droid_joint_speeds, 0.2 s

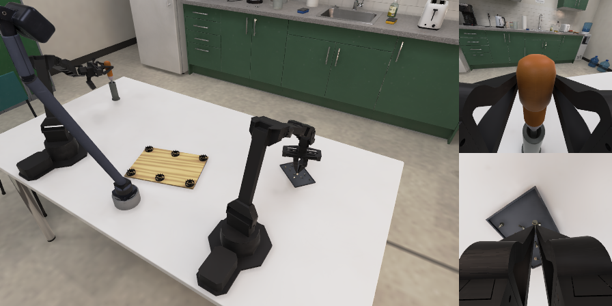R joints -8 16 103 2 61 -31, 460 -518 809, 1 3 -100, -37 93 3, 2. L joints -40 23 98 101 58 59, 581 685 959, 94 -30 -14, -30 -95 1, 37. Camera -491 -757 1633, 68 40 -62, 52 -86 0

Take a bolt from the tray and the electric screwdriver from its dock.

[0.23, -0.11, -0.04, 0.37, 0.12, 0.37, 1.00, 0.00, -0.23, -0.17, -0.25, -0.05, 0.48, 0.51]
